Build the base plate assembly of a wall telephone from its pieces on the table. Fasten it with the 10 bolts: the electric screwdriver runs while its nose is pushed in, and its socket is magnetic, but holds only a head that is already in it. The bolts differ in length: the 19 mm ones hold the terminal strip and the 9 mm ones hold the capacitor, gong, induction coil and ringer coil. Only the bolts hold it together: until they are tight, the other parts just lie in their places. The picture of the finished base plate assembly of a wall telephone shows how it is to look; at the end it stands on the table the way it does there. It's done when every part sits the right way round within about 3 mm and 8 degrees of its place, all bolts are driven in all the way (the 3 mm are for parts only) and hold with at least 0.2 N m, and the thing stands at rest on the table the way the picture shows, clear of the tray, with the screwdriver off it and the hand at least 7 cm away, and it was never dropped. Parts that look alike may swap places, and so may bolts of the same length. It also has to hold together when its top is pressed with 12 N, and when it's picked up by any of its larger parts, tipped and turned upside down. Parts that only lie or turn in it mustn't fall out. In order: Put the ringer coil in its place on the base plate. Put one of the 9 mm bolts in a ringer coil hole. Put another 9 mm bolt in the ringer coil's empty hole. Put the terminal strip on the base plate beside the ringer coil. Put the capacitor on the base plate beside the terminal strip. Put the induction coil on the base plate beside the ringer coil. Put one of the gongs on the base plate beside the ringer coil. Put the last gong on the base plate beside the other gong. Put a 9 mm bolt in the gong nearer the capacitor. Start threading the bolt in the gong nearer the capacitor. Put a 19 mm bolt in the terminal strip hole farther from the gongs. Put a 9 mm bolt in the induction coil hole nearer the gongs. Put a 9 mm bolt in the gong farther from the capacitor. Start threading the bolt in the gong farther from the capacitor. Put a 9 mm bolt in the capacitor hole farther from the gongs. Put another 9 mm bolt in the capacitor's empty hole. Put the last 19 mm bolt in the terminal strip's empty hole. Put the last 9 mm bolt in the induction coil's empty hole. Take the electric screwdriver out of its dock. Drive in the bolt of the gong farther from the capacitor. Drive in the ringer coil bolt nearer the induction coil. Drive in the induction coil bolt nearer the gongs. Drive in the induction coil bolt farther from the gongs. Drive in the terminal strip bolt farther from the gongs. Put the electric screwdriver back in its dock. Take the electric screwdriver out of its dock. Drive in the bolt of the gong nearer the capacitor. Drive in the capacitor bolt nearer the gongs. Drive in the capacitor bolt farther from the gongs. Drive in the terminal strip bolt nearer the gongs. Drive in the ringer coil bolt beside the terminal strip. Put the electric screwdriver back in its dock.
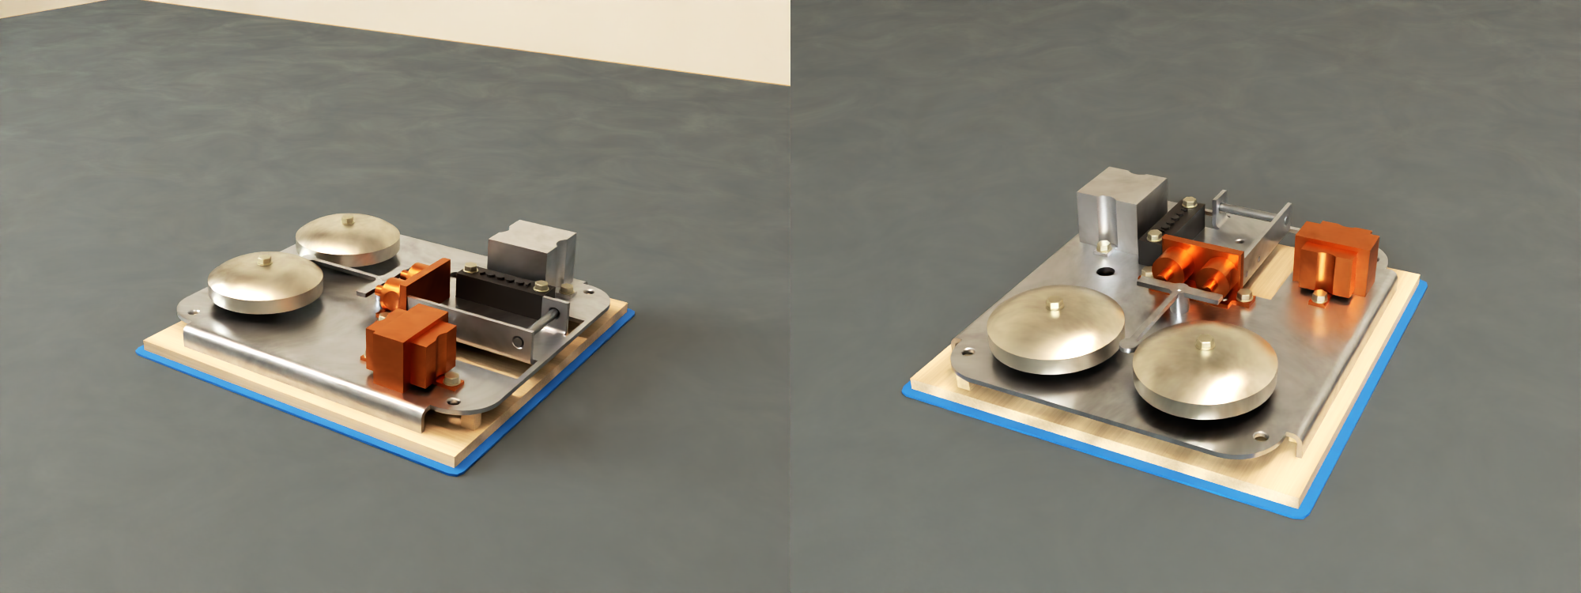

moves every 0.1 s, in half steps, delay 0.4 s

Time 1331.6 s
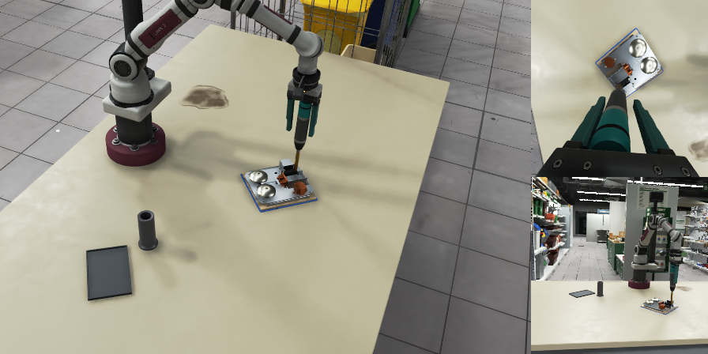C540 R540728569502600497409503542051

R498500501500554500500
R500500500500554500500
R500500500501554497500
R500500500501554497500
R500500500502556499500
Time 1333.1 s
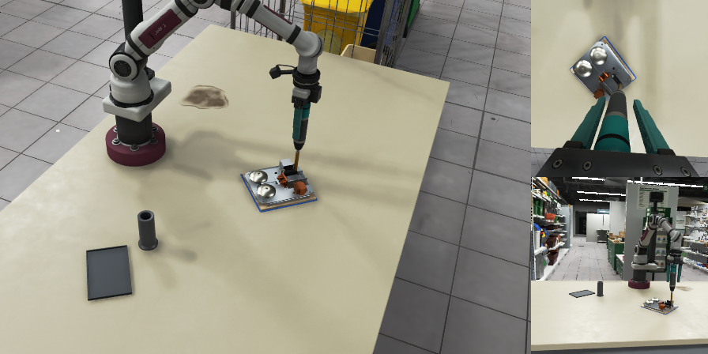C540 R540728569500600498544502590051

R500500500501554497500
R500500500499542498500
R500500500500520500500
hold
hold
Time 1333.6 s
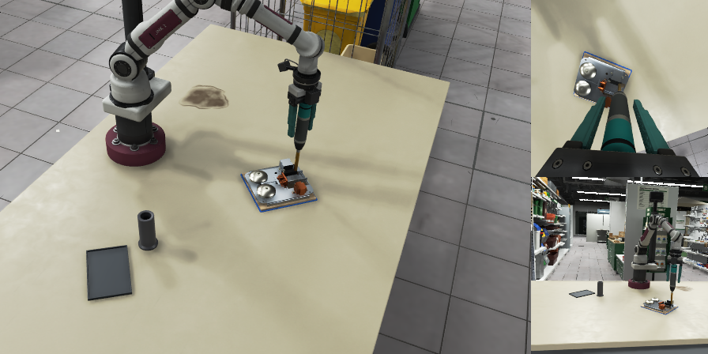C540 R539728569500600499583501556051

hold
R498500501
hold
hold
hold
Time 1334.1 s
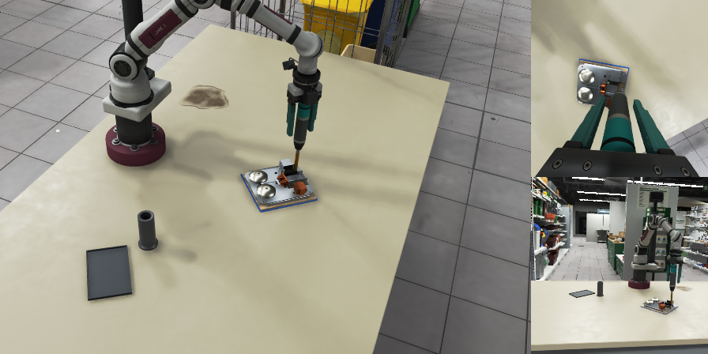C540 R539728569500600499590501544051

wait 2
R500500500500500500497
R500500500500500500496
hold
R500500500500500500497
hold
R500500500500500500497
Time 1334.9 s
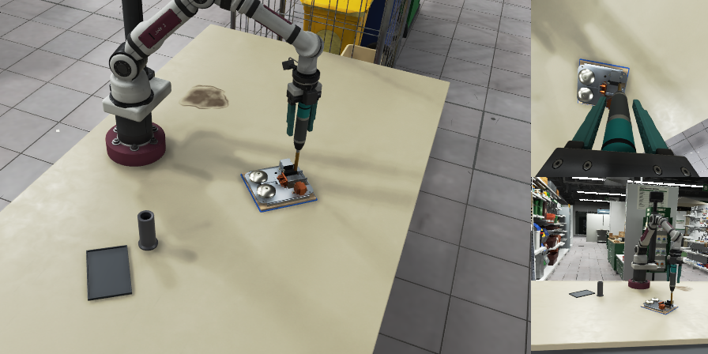C540 R539728569500600499590501544047

hold
R500500500500500500497
hold
R500500500500500500497
hold
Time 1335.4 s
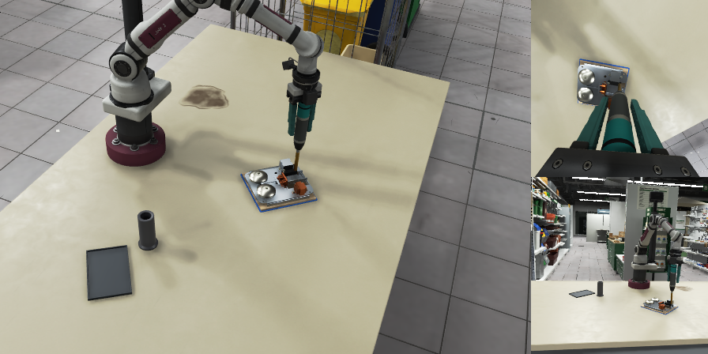C540 R539728569500600499590501544041

R500500500500500500497
hold
R500500500
hold
hold
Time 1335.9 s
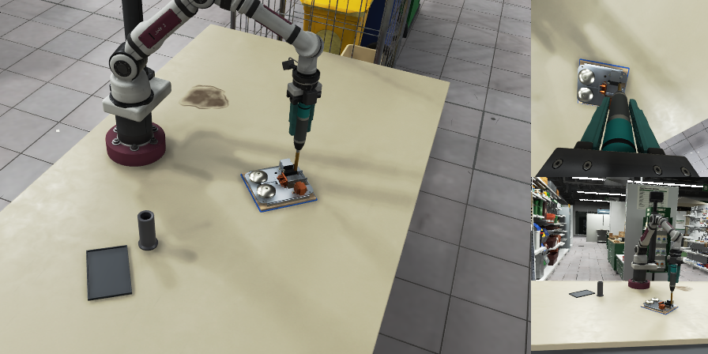C540 R539728569500600499590501544033

R500498500
hold
hold
R500500500
R500498500
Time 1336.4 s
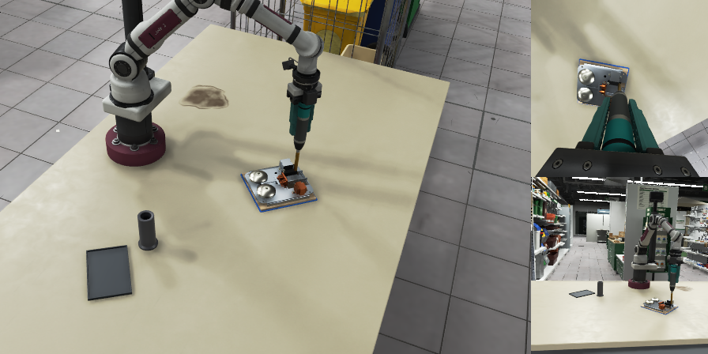C540 R539728569500600499590501544033

hold
hold
hold
R500500500
hold
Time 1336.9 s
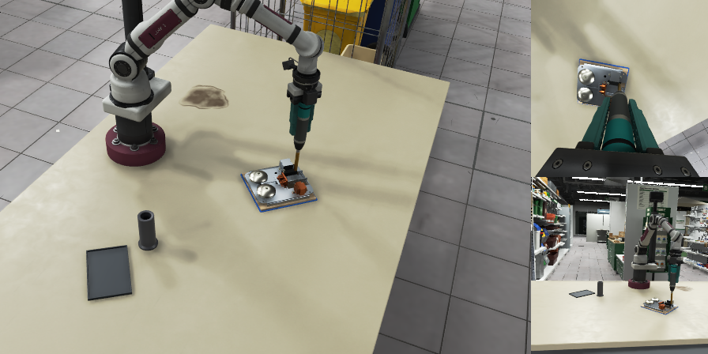C540 R539728569500600499590501544033

hold
hold
hold
hold
hold
hold
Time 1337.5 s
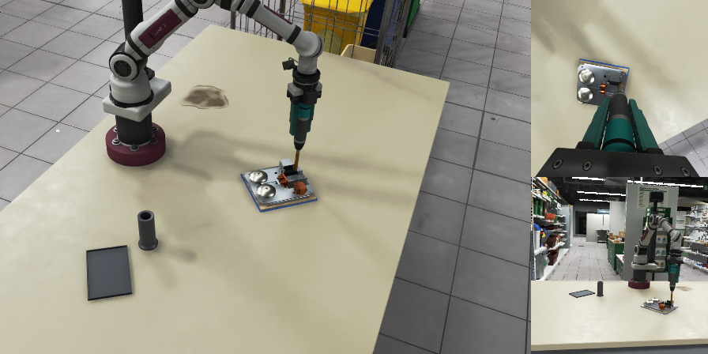C540 R539728569500600499590501544033

R500500500500486500500
R500500500500458500500
R500500500498438501500
R500500500499434503500
R500500500499434503500
R500500500498434501500
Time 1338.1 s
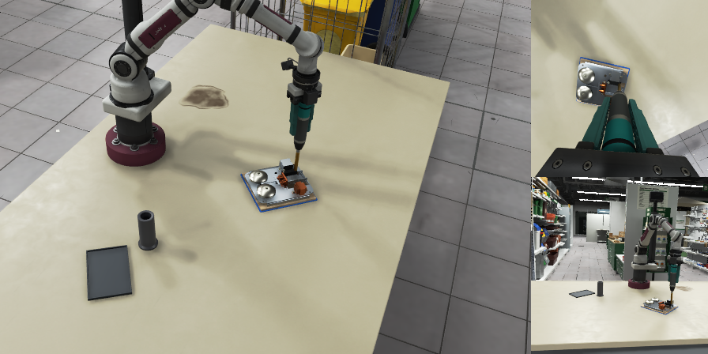C540 R539728569500600499586501552033

R498500501498434501500
R500500500499434503500
R499500498499434503500
R499500498498432501500
R498500501498432501500
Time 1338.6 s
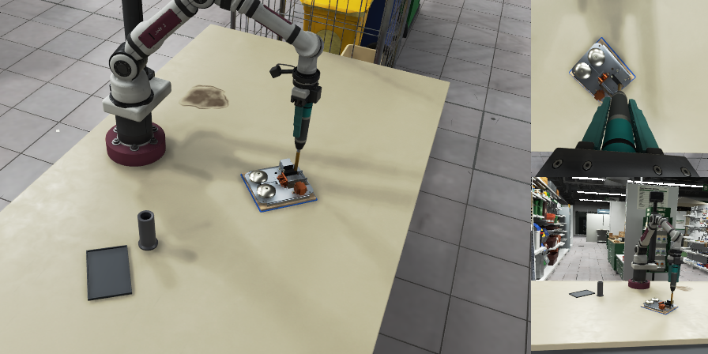C540 R540728569500600498538502592033

R500500500496434502500
R500500500497434503500
R499500498499434503500
R499502498498434501500
R500502500498434501500
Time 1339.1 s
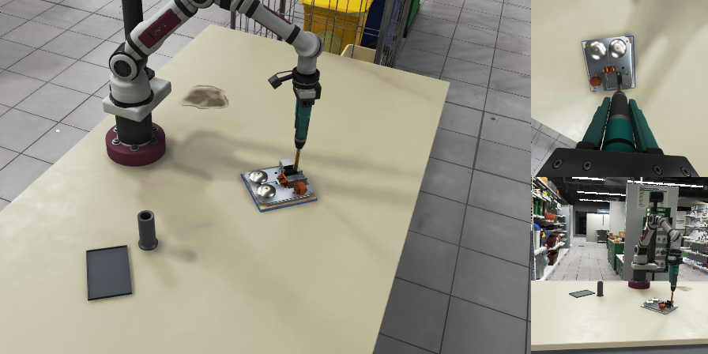C540 R540728569501600498475503597033

R500500500496434502500
R500500500496434502500
R500500500498448501500
R500500500498476501500
hold
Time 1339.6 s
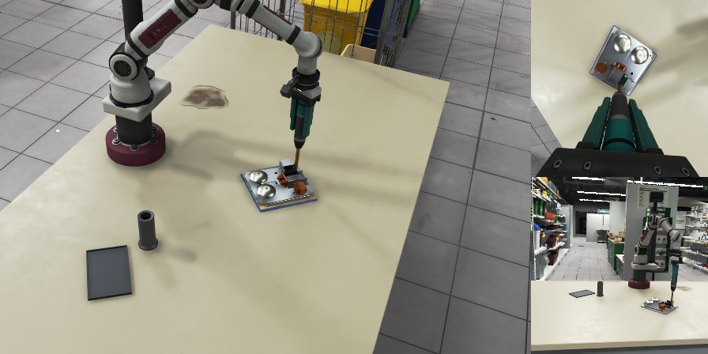C540 R540728569501600498422503563033

hold
hold
R498502501500500500518
hold
R499502503
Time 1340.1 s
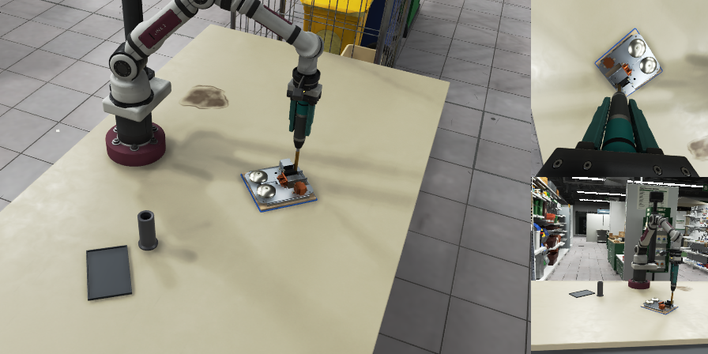C540 R540728569502600497407502537033

hold
hold
hold
hold
hold
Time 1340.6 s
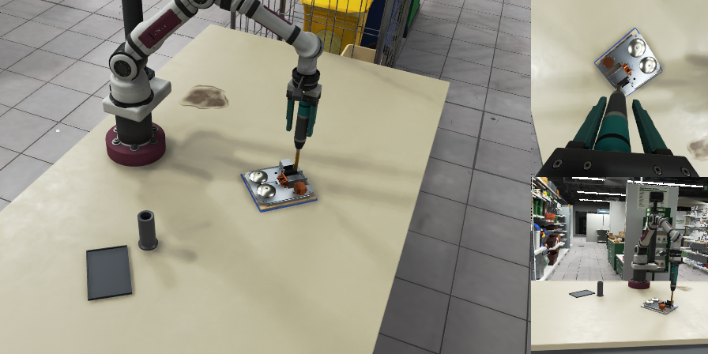C540 R539728569502600498407502537051

hold
hold
hold
hold
hold
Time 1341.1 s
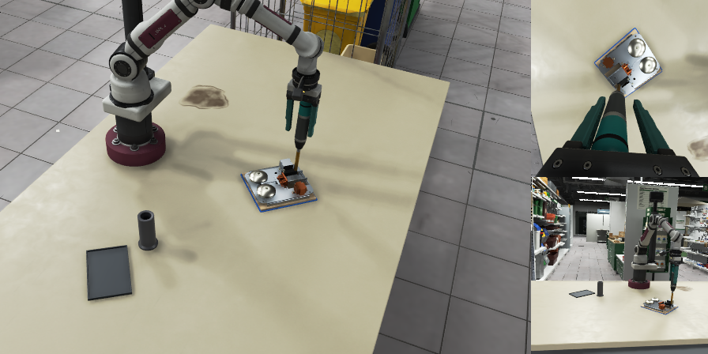C540 R539728569502600497407502537051

hold
hold
hold
hold
hold
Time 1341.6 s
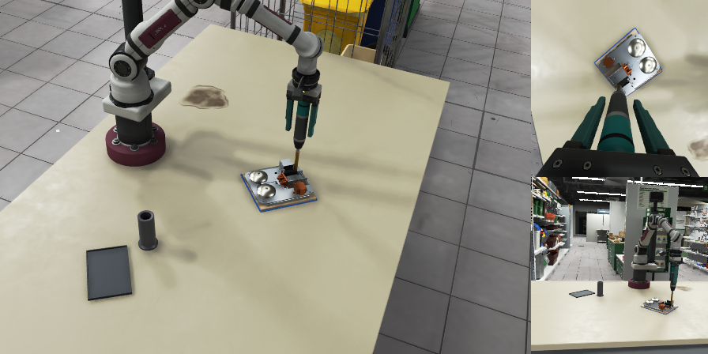C540 R539728569502600497407502537051

hold
hold
hold
hold
hold
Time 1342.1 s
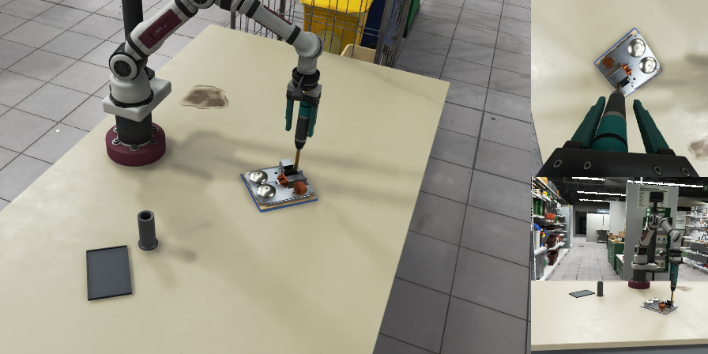C540 R539728569502600497407502537051

hold
hold
hold
hold
hold
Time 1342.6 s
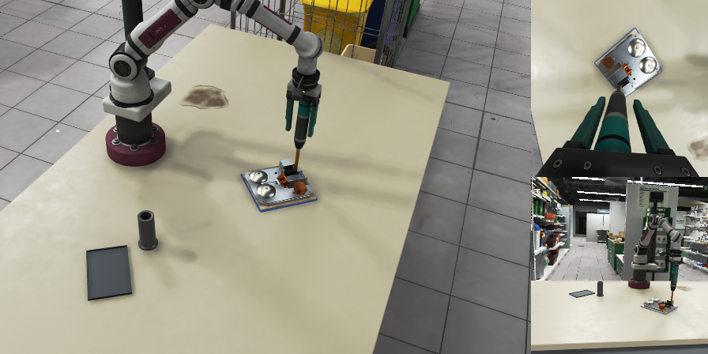C540 R539728569502600497407502537051

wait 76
R500500500500500500503
hold
hold
R502498499
R504498498501500502496
R504498498503516501500
R502500499502542499500
R500500500500566500500
R500500500500586500500
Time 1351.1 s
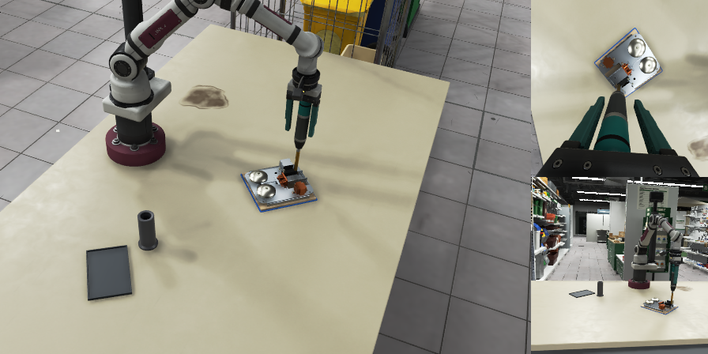C540 R540728569502600497407502537054

R500500500500596500500
R500498500500598500500
R501498502500600500500
R500500500500600500500
R500500500502598499500
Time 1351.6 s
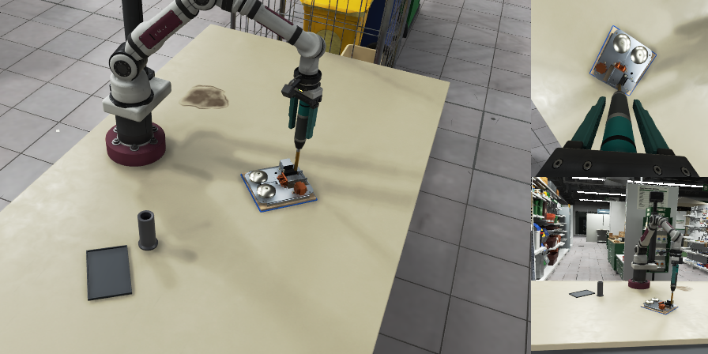C540 R540728569500600498434502575050

R500500500502598499500
R500500500500600500500
R500500500500600500500
R500500500500598500500
R499500498500600500500
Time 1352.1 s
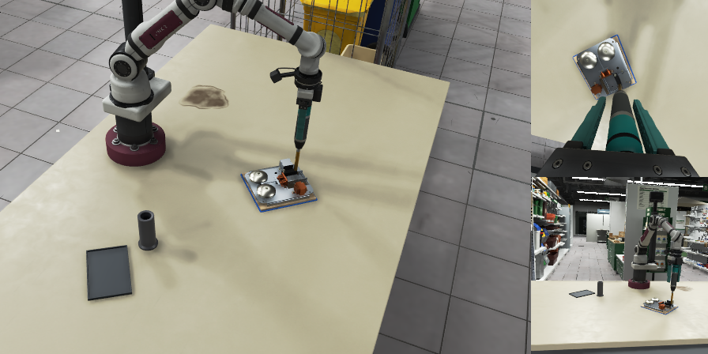C540 R540728569498600499523501597050

R500500500500600500500
R502500499500598500500
R502500499500598500500
R500500500499600498500
R501500502499600498500
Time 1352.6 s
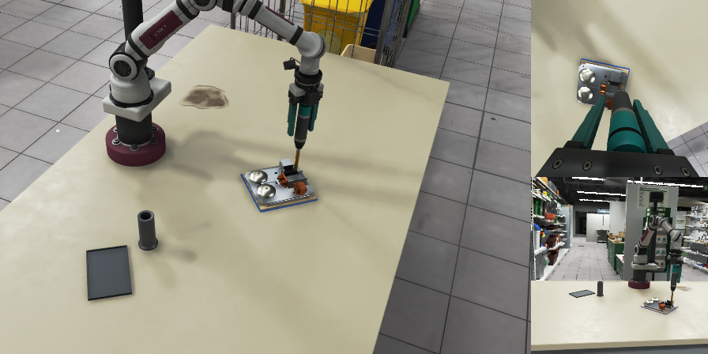C540 R540728568498600501593502538050

R500500500502600499500
R500500500502598499500
R500500500500598500500
R500500500500600500500
R500500500499600498500
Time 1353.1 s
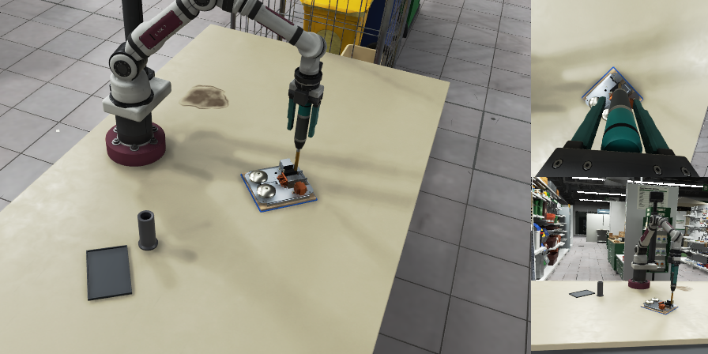C540 R540728569499600502584501446050

R500500500499588498500
R500500500500572500500
R500500500500546500500
R500500500500518500500
hold
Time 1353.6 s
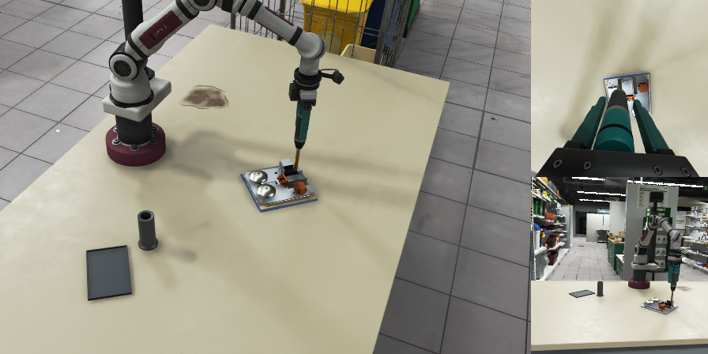C540 R540728569502600502505502400050

hold
hold
hold
hold
hold
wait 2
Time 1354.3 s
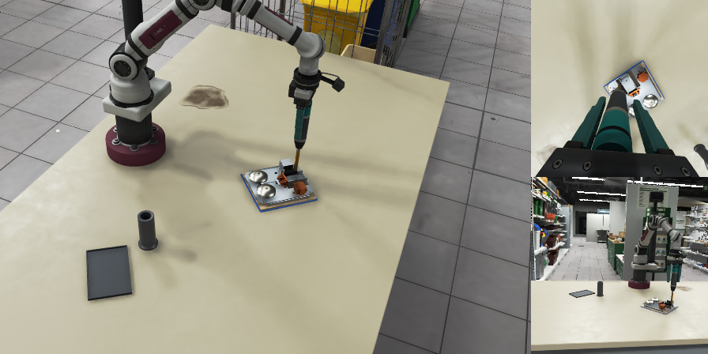C540 R540728569502600501470502405050

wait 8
R500500500498502501497
R502500504497502503496
R504500505495500504508
hold
hold
R500500500500500500497
hold
hold
R498500501500500500497
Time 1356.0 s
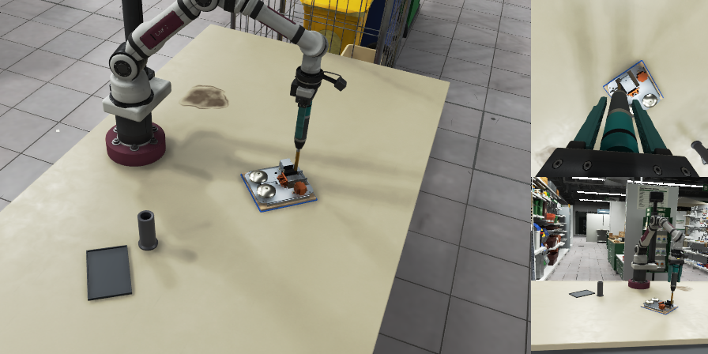C540 R540728570500600498469499405046

hold
R500500500
R502500499500500500497
hold
R500500500500500500497
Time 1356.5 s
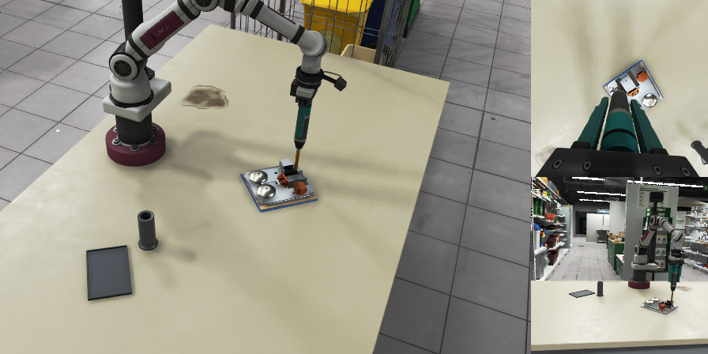C540 R540728570500600498469498405040

hold
R500500500500500500497
hold
hold
R497500499502500499500
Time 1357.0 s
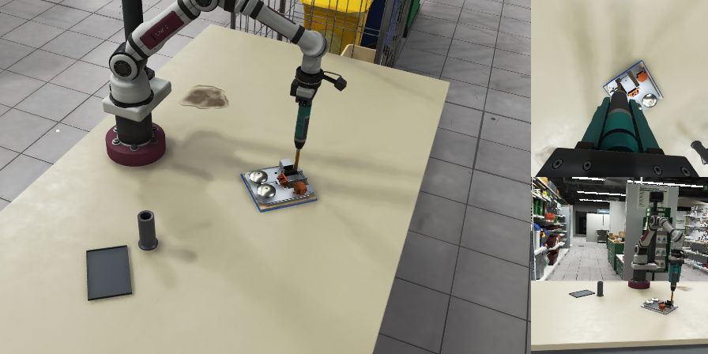C540 R540728570500600498469498405034

R496500495504500498500
R497500497504500498500
hold
R498500501500482500500
R498500501500456500500
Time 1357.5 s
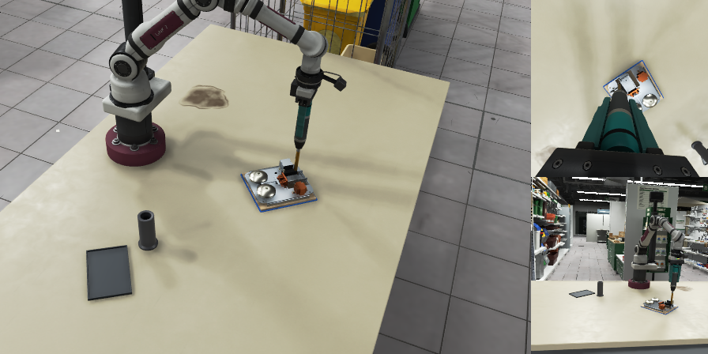C540 R540728569500600499469499405033

R500500500501432502500
R500500500501412502500
R500500500500402500500
R500500500500400500500
R500500500500400500500
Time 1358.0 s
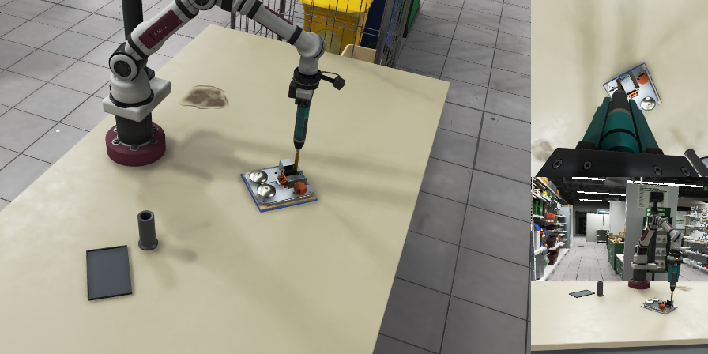C540 R540728569502600501485501401033

R499500498500402500500
R500500500500402500500
R500500500498400501500
R500500500498400501500
R499500498500400500500
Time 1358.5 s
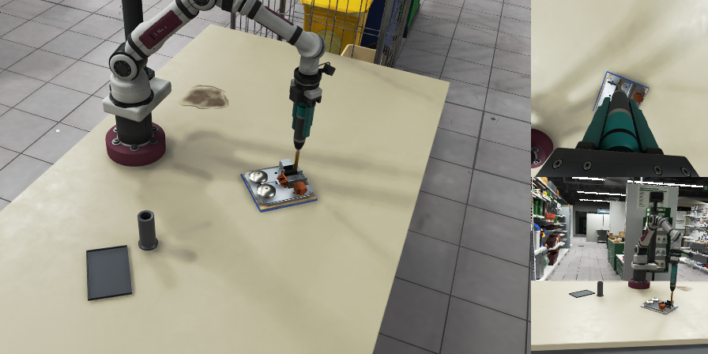C540 R540728569500600502561501421033

R500500500500400500500
R500502500498400501500
R500500500498400501500
R500500500500400500500
R502500499500402500500
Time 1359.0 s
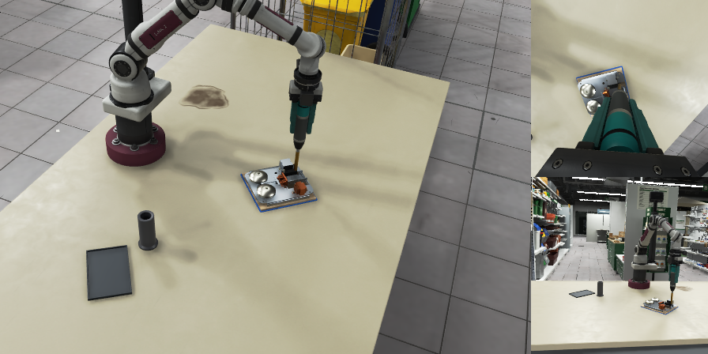C540 R540728568499600502599501513033

R502502499500402500500
R500502500500400500500
R500502500499400498500
R500502500499400498500
R500500500500400500500
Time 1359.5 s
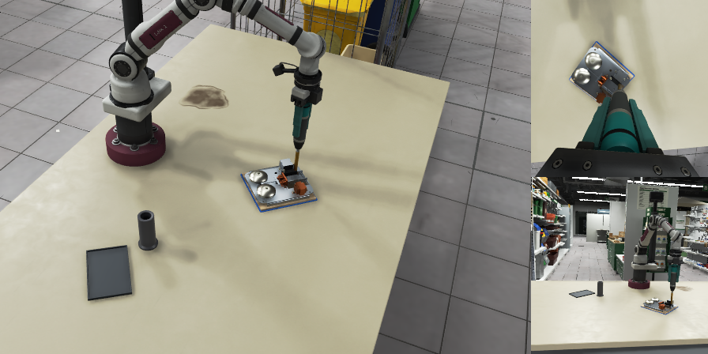C540 R540728568498600500555501584033

R501500502500400500500
R501502502500402500500
R500502500500402500500
R500502500500400500500
R502502499500400500500
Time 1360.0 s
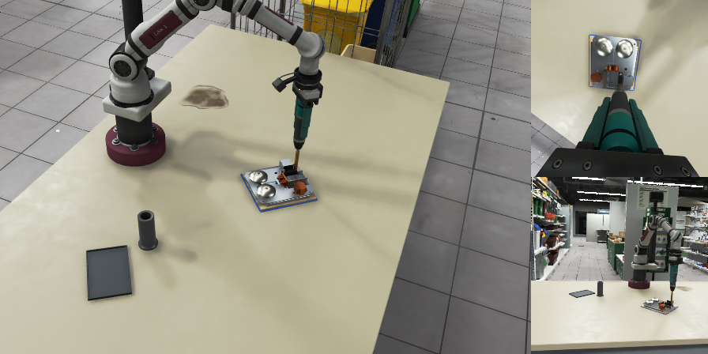C540 R540728569499600499455501589033

R502502499500400500500
R500500500500400500500
R500500500500402500500
R500502500500414500500
R500502500500430500500
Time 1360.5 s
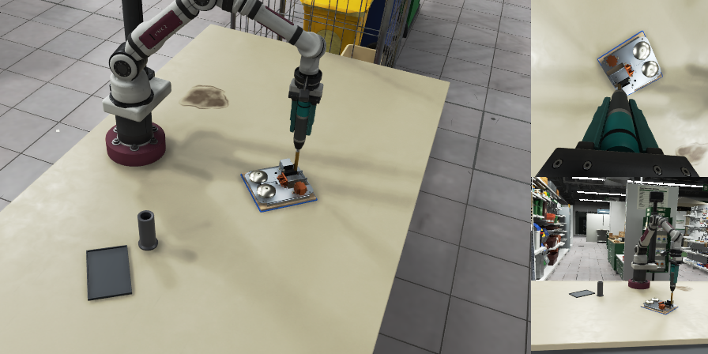C540 R540728569501600499401501515033

R500502500500456500500
hold
R499502498500498500500
hold
R500500500500500500500
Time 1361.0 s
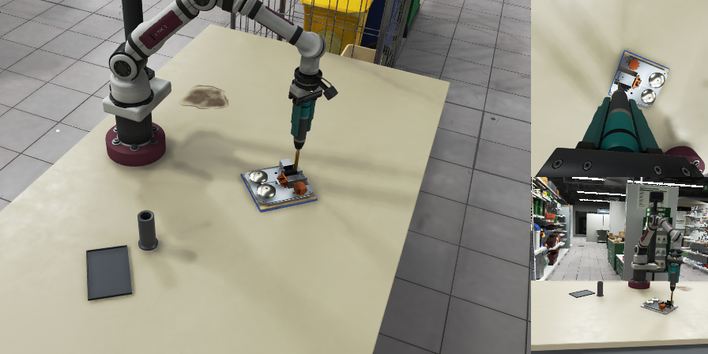C540 R540728569501600500423501436033

hold
R500502500
R500502500500502500517
hold
hold
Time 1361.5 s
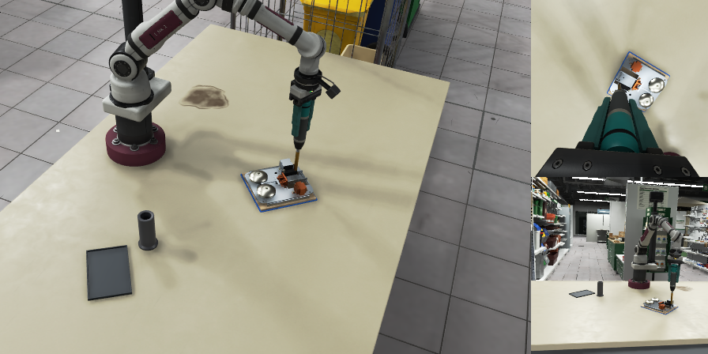C540 R540728569501600500429501430033

hold
hold
hold
R500498500500502500500
R500500500500522500500
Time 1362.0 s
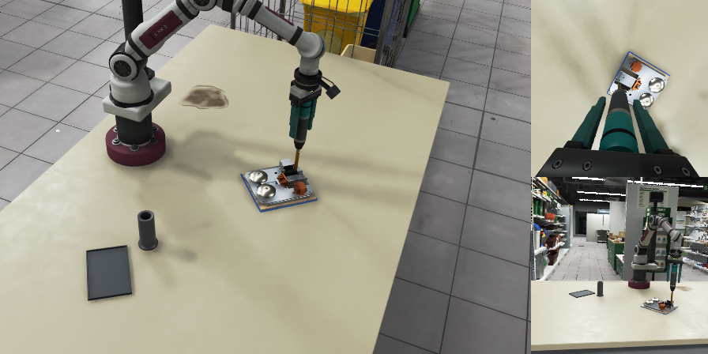C540 R540728569501600500428501430050

R500500500500548500500
R498500501500574500500
R498500501500592500500
R500500500500598500500
R500500500500600500500
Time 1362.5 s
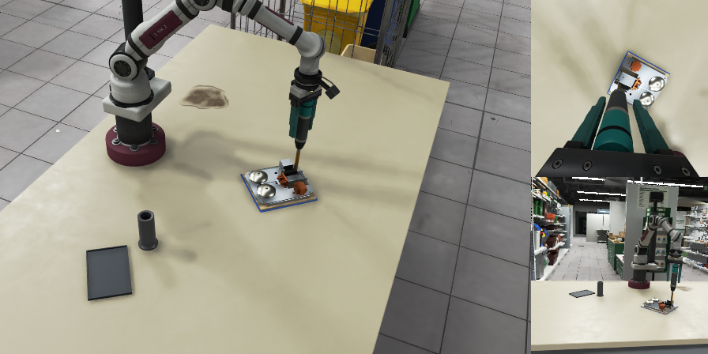C540 R540728569501600500424501435050

R500500500500600500500
R500500500500600500500
R499500498500600500500
R500500500500600500500
R500500500500600500500
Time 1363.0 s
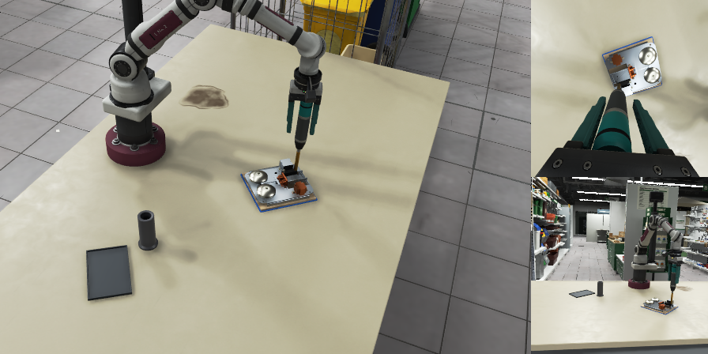C540 R540728569501600499401501514050

R500500500500600500500
R500500500500600500500
R500500500500600500500
R500500500500600500500
R502500499500600500500
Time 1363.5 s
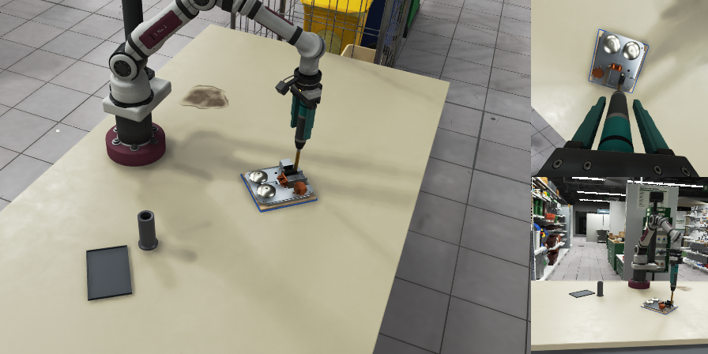C540 R540728569499600499454501589050

R502500499500600500500
R500500500502600499500
R500500500501600497500
R500500500500600500500
R499498503500600500500
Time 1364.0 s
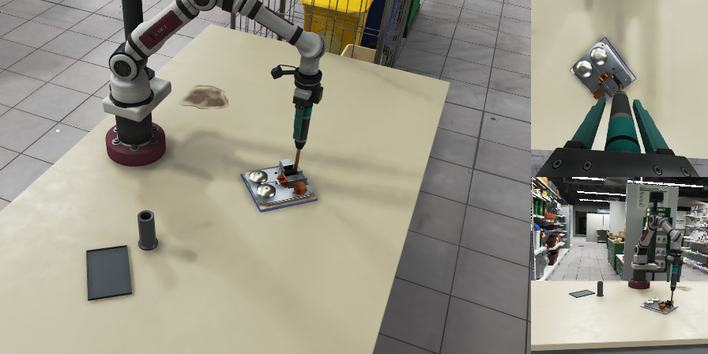C540 R540728568498600499547501588050

R501498502500600500500
R500500500500600500500
R500502500500600500500
R500500500499600498500
R500500500499600498500
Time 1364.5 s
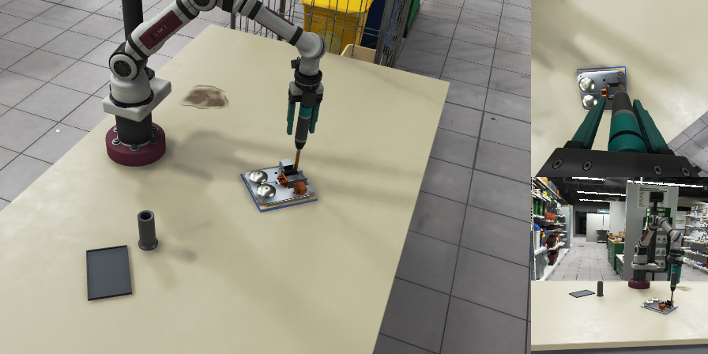C540 R540728568499600501599501512050

R500500500500598500500
R500500500502600499500
R500500500500600500500
R499498498500598500500
R499498498499584498500
